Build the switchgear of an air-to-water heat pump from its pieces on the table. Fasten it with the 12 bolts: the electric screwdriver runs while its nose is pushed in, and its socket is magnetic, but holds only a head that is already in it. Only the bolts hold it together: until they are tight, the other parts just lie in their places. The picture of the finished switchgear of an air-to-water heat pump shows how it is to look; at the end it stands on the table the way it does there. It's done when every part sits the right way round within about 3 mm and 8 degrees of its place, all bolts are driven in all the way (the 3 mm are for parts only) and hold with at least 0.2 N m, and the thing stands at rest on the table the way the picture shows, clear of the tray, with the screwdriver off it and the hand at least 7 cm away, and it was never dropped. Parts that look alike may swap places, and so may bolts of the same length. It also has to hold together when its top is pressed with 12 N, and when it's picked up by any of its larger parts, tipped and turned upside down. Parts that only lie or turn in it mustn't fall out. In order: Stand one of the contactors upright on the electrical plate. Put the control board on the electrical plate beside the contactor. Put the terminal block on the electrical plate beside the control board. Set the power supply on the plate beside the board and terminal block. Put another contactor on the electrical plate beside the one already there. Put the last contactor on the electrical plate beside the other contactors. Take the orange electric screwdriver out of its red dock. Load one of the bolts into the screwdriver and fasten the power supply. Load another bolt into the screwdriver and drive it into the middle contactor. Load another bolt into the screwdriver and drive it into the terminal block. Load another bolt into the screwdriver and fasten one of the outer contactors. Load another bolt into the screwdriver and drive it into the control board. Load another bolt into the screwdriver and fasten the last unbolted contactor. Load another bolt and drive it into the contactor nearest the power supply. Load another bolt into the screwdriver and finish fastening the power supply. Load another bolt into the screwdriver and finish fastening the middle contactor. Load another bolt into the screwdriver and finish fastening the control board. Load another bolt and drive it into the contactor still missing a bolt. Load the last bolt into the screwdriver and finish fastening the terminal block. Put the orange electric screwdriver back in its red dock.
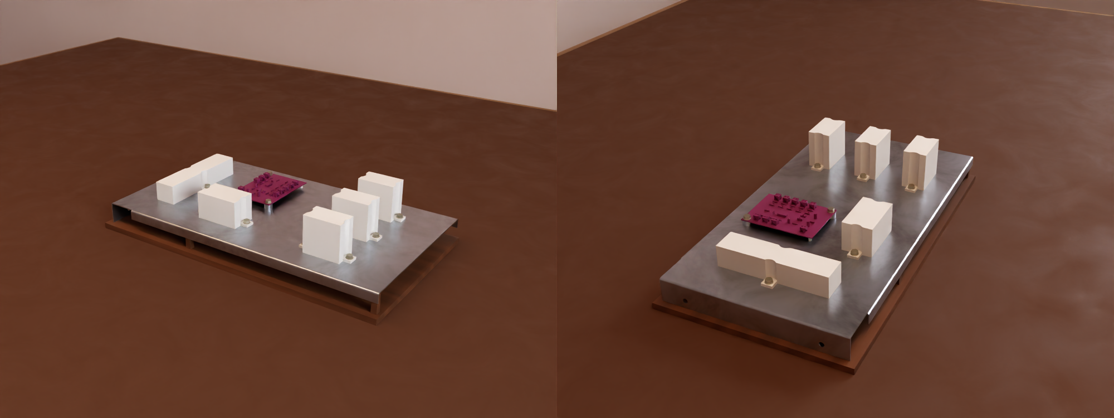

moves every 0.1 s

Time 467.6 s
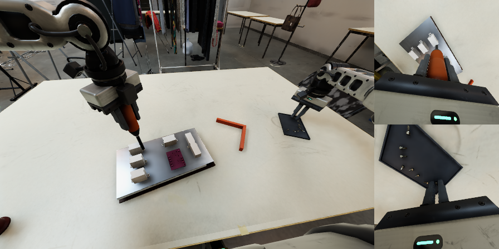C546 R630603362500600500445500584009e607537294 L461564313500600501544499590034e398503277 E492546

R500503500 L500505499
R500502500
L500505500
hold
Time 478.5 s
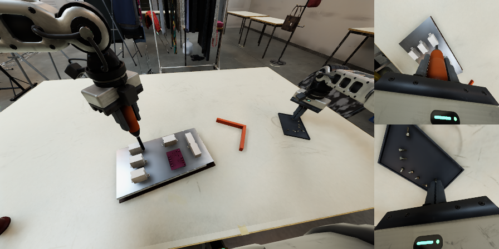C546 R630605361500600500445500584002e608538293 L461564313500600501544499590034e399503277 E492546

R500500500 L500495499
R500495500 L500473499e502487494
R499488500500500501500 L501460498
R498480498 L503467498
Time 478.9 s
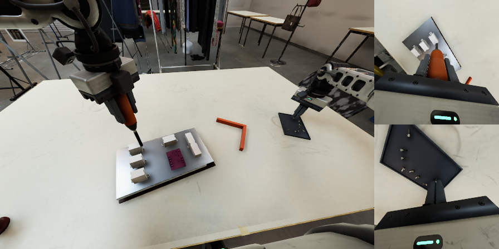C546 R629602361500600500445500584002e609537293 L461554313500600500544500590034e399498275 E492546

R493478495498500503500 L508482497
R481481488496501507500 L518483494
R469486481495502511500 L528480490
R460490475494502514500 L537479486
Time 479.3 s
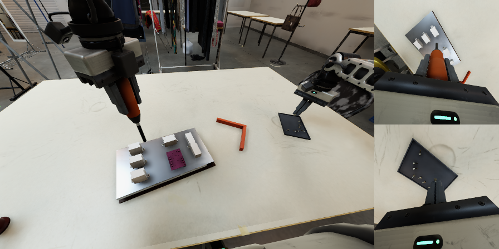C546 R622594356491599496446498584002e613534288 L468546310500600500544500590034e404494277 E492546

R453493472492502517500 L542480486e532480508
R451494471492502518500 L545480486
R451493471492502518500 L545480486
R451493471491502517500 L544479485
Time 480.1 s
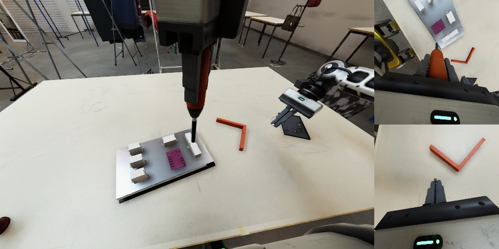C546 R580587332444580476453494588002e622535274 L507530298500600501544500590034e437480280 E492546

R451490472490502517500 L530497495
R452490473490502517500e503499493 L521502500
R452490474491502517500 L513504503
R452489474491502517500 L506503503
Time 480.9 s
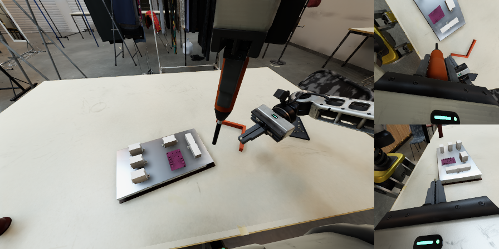C546 R539578308414535462459498591002e623538270 L517532297500600501544499590034e447481282 E492546

R461491476493501512500
R466492481495501508500
R472492486497501504500e497501507
R477493490499500502500
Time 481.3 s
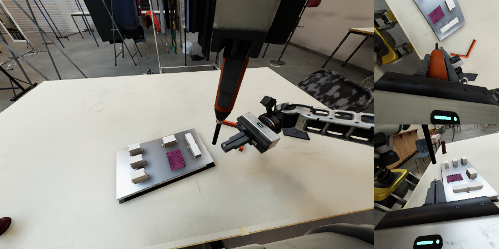C546 R524574299410521461460500592002e622540272 L517531297500600501544500590034e447481281 E492546

R482494493
R489497495
R495498497
R498499499
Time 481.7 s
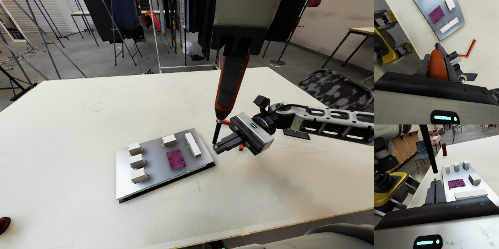C546 R519572297410521461460500592002e621540274 L517531297500600501544499590034e447481281 E492546

hold
hold
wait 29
R499498501
R497494502
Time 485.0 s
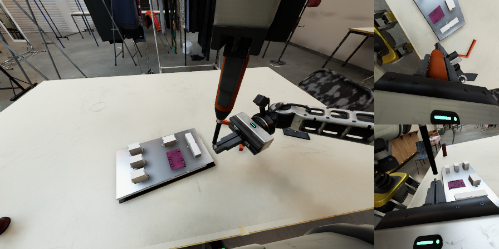C546 R518571297410521461460500592002e621540274 L517531297500600501544499590034e447481281 E492546

R496492503
R497493501
R499496500
R499498499
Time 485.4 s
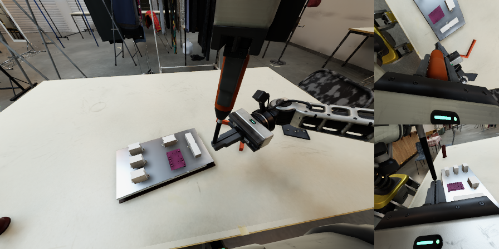C546 R517569298410521461460500592002e621540275 L517531297500600501544499590034e447481281 E492546

hold
R499499500
R499500500
R498500499
R499499499 L500499499500507500500
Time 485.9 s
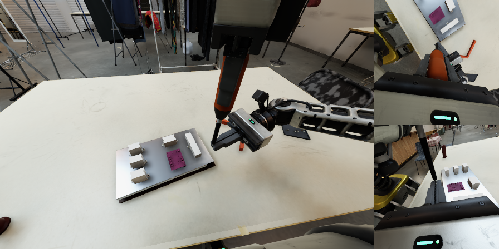C546 R517569297410521461460500592002e621540275 L517531297499600500545500589034e447481281 E492546

R501499500 L500499499500520499500
L500499500500529499500e498507505
R501500501 L500499500500531500500
R502500500 L500499499499531500500
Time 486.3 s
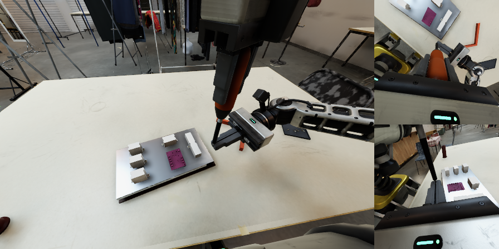C546 R517568297410521461460500592001e621540275 L517530297500600501578500563034e447483283 E492546

R502500501 L500499500499532500500
R501500501 L499499500499532500500
L499499499499531501500
R500500500 L499499499499531501500e501505504
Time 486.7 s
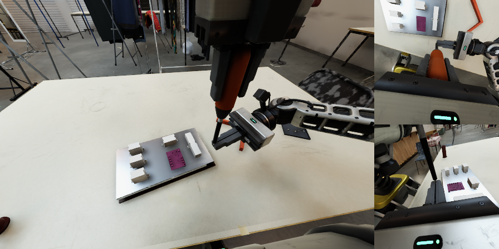C546 R517568298410521461460500592001e621540275 L517530297500600501598500519034e447488287 E492546

R499500500 L499499499499531501500
L499500499499531501500
R500500500 L500500499499532500500
L500499499499532500500
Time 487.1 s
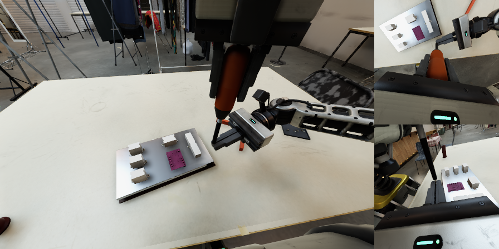C546 R517569298410521461460500592001e621540275 L517531297500600500596500472034e447491289 E492546

R500499500 L500499499500531500500e501505503
L500500499500524500500e499500500
L500499500499512500500
L500499500
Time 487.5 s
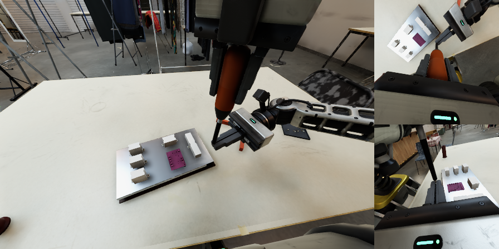C546 R517568298410521461460500592001e621540275 L517531297500600500584500446034e447492290 E492546

hold
hold
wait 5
R500501500500501500515
R500501500500501500506
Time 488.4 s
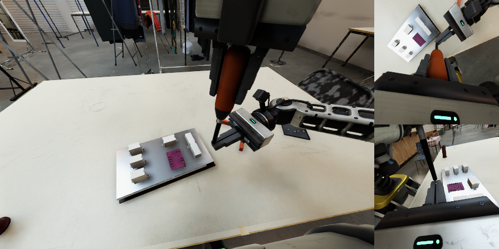C546 R517569298410521461460500592007e621540275 L517531297500600500584501446034e447492290 E492546

R500501500500500500500
hold
hold
R500501500
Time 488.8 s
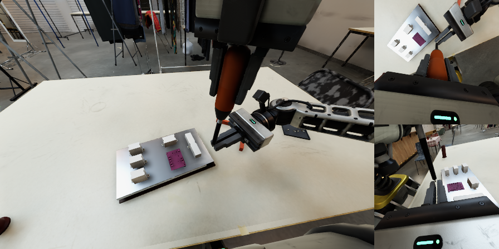C546 R517569298410521461460500592005e621540275 L517531297499600500584501446034e447492290 E492546

R500503500
R500505500
R500507500
R500508500
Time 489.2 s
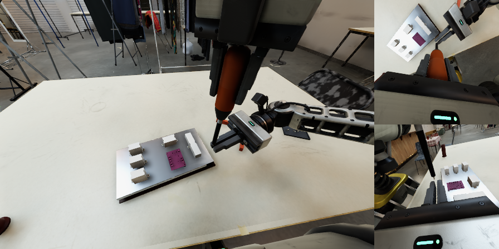C546 R517571298410521461460500592005e621541275 L517531297500600500584500446034e447492290 E492546

R500507500
R500505499
hold
R500500500
hold
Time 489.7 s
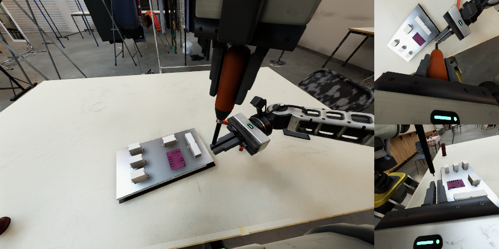C546 R517573297410521461460500592005e620541275 L517531297500600500584500446034e447492290 E492546

hold
hold
hold
hold
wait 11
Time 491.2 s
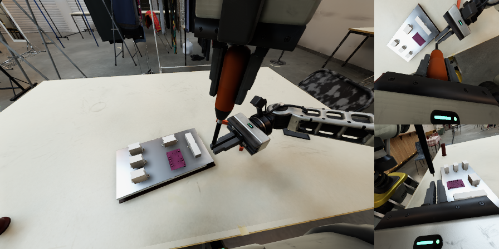C546 R517573298410521461460500592005e620541275 L517531297500600500584500446034e447492290 E492546

hold
hold
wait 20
R504500502 L495501501501499500500
R510501505500500500495 L488504504501498500500
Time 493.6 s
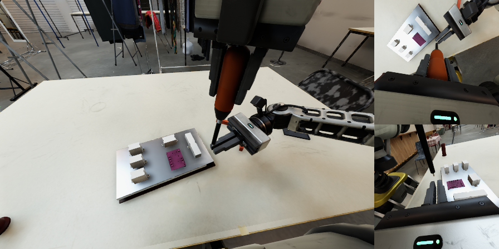C546 R518573298410521461460500592005e620541275 L516531297500600501585501447034e446493290 E492546

R512502507501502498500 L478508509500496500500
R510503509501504494500 L467513513499494500500
R497503507502508489500 L459516514499493500500
R481502504503512485500 L456517513500493500500e458510497
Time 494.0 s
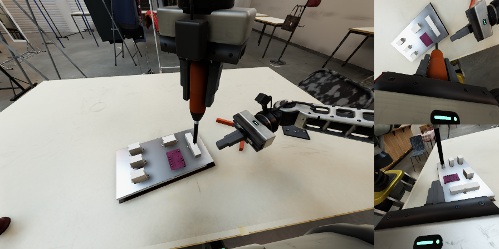C546 R521574301410529468467501594000e622539272 L503537302500600500589500454034e433497291 E492546

R471502501504514483500 L458517512500493500500
R469502500504515483500e494489515 L462517512500493500500
R470502500504515485500 L468517512500494501500
R472506500503512488500 L477517508500496501500
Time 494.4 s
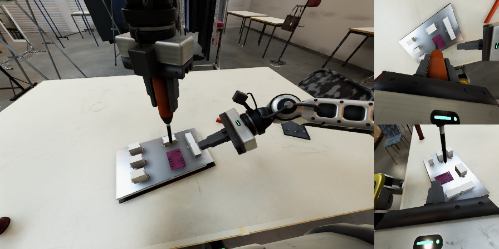C546 R508575301416552489488501599000e619535279 L486545308500600500593500463034e418502289 E492546

R476512500502509492500 L487516505500498500500
R481517500501505496500e483496523 L495511502500499500500
R486518499 L499506500
R490516499
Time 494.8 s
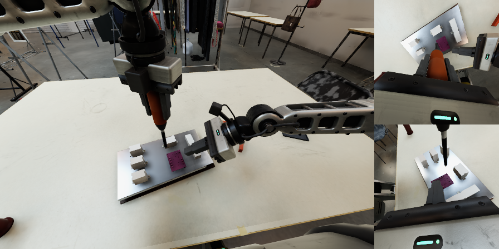C546 R499584301419559497496500600000e612536289 L483553309500600501594501465034e414506289 E492546

R494512500
R497506501
hold
hold
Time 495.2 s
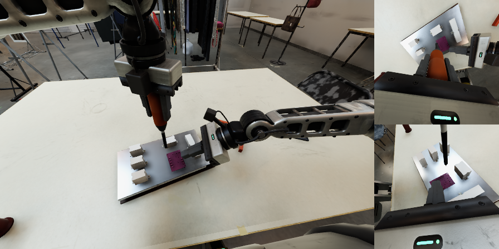C546 R497587301419559497496500600000e610537291 L483553309500600500594501465034e414506289 E492546

hold
hold
hold
hold
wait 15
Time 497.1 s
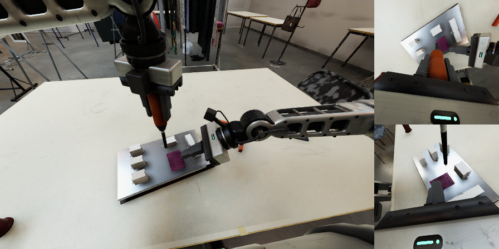C546 R497587301419559497496500600000e610537291 L483553309500600500594501465034e414506289 E492546

hold
hold
hold
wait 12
L500500500
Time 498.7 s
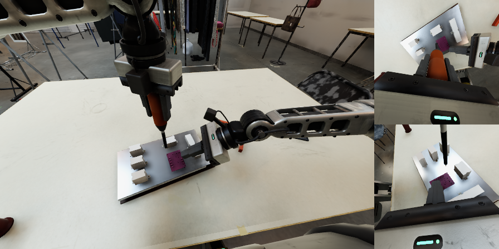C546 R497587301419559497496500600000e610537291 L483553309500600500594501465034e414506289 E492546

L500503500
L500507500
L499511500
L499514500
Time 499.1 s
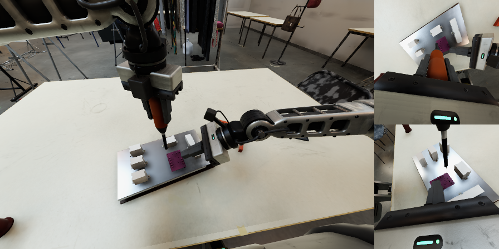C546 R497587301419559497496500600000e610537291 L483556309499600500594501465034e414508289 E492546

L500514500
L500512499
L500508499
L500505500
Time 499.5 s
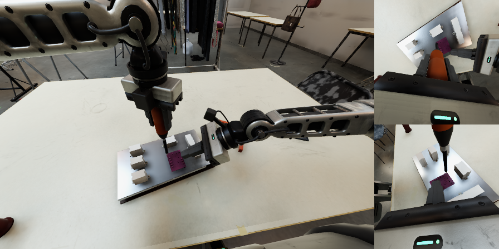C546 R497587301419559497496500600000e610537291 L483562309500600500594501465034e413511290 E492546

L501503501
L500502500
L500501500
hold
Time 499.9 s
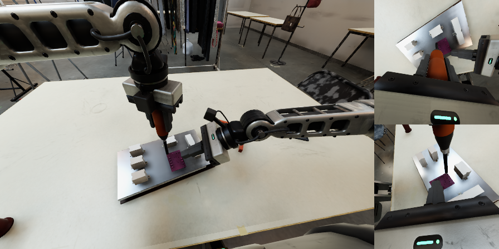C546 R497587301419559497496500600000e610537291 L483563309500600500594501465034e413511290 E492546

hold
L500499500
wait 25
R499501500
R497504499
R494507499
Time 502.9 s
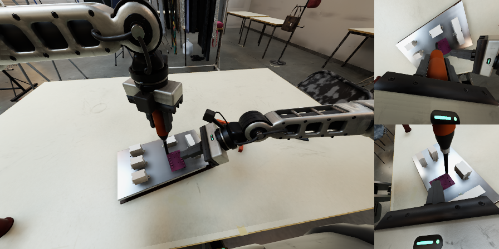C546 R496588301419559497496500600000e610538291 L483563309500600500594501465034e413512290 E492546

R491512499
R489515500
R489515500
R491513499
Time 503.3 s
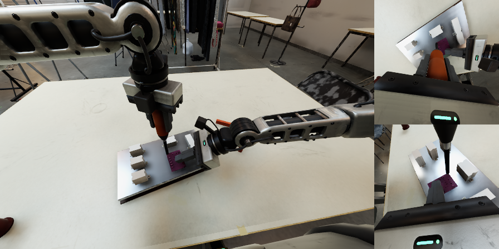C546 R491594301419559497496500600000e605541295 L483563309500600500594501465034e413512290 E492546

R495509499
R498506500
R500505501
R500504500
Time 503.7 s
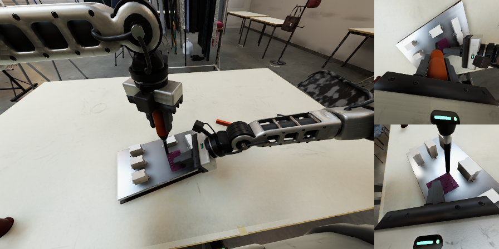C546 R490597301419558497496500600000e604544296 L483563309500600500594501465034e413512290 E492546

R501503500
hold
R501504500
hold
R500504500
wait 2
